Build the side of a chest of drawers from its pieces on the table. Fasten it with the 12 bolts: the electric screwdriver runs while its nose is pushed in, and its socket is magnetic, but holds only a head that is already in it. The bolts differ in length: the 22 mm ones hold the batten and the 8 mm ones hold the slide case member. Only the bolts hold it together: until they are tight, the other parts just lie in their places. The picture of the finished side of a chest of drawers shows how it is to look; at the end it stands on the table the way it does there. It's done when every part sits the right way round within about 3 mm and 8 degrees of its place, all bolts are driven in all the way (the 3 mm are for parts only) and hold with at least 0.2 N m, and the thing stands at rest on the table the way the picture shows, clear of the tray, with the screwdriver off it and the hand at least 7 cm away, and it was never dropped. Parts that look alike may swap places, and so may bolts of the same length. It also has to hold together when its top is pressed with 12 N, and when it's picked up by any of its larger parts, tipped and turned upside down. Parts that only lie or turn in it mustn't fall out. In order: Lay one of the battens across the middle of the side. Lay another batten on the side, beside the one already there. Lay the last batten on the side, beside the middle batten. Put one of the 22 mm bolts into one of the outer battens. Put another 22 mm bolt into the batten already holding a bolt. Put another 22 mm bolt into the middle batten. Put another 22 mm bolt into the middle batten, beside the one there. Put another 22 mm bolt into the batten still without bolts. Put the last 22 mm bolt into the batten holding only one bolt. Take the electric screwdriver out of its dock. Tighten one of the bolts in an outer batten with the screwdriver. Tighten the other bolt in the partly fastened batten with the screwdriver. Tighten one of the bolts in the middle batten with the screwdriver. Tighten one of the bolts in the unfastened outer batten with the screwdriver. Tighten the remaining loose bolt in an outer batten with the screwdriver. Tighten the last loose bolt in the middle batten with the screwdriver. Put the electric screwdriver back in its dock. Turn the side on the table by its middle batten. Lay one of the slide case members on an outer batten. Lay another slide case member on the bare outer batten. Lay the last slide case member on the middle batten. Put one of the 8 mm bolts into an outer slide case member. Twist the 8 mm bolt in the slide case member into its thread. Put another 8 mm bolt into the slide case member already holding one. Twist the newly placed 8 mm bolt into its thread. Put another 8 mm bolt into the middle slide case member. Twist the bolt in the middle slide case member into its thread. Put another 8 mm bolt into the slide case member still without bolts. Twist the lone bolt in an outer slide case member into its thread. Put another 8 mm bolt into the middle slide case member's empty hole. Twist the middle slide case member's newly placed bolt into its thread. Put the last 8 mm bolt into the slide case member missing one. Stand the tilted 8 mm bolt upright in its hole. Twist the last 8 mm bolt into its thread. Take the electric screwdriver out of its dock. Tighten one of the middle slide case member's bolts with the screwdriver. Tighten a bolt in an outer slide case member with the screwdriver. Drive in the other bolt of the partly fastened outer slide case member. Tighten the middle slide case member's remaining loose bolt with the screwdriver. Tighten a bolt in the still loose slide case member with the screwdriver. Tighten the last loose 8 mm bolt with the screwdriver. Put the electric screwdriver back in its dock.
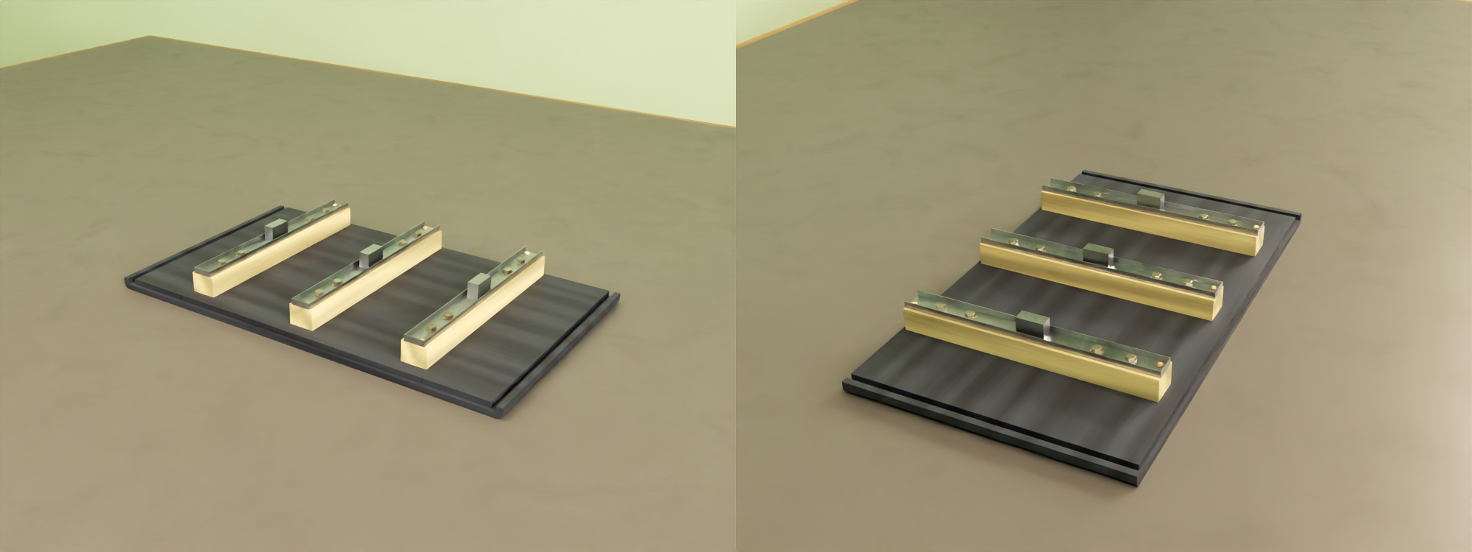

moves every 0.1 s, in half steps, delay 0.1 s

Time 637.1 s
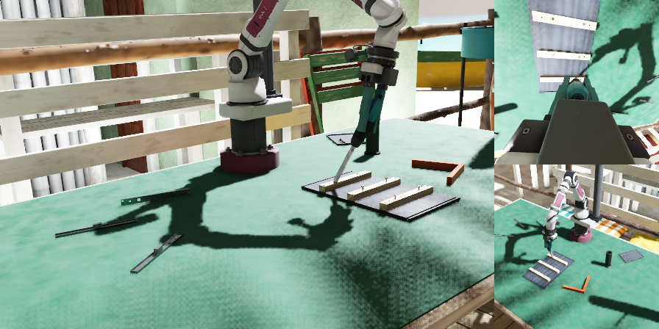C515 R565561537478597491425477438027

hold
hold
hold
hold
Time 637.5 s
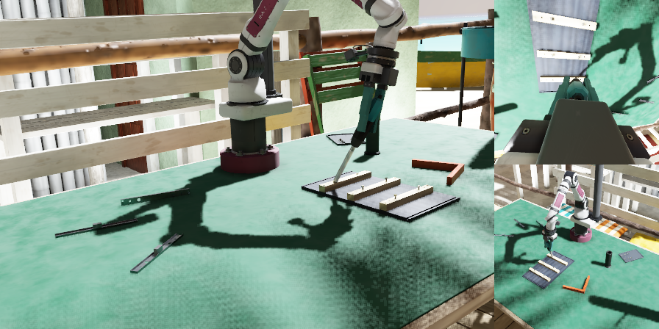C515 R565561537478597491425477438027

hold
hold
hold
hold
